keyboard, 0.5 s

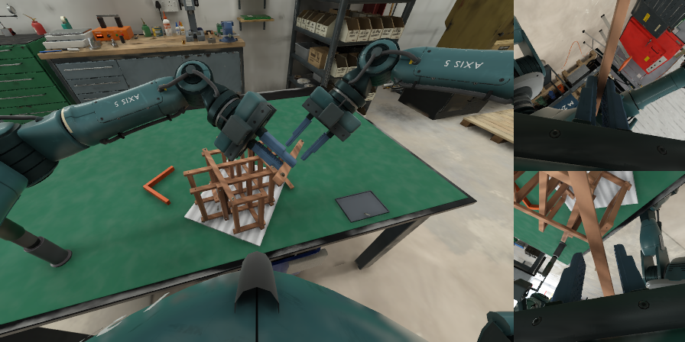R 94 267 342, -59 79 -17, 74 46 -49, 36. L 50 222 239, 75 45 -49, 59 -79 17, 8. Base. Head 0 45. Camera 548, 0 71 71, 100 0 0

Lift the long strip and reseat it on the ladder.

R> x36 L> x8
